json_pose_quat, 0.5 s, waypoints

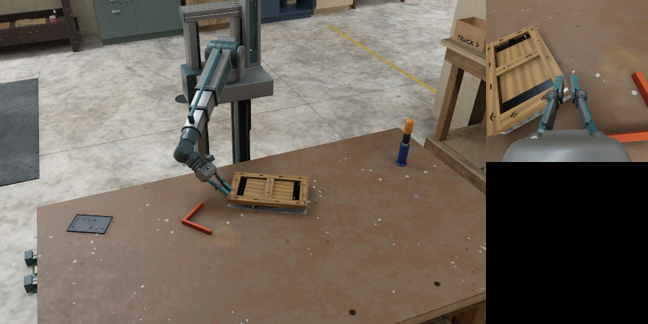R 723 -198 83, 66 56 -51, 60 -80 -11, 11. Base. Camera 2134 -567 1209, -79 25 -56, 31 95 -2
{"arm": {"position": [0.723, -0.198, 0.083], "rotation": [0.200, -0.831, -0.249, -0.455], "gripper": 0.011}, "base": [0.000, 0.000, 0.000]}

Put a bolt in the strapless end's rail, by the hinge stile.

{"arm": {"position": [0.696, -0.407, 0.070], "rotation": [0.124, -0.948, -0.071, -0.286]}}
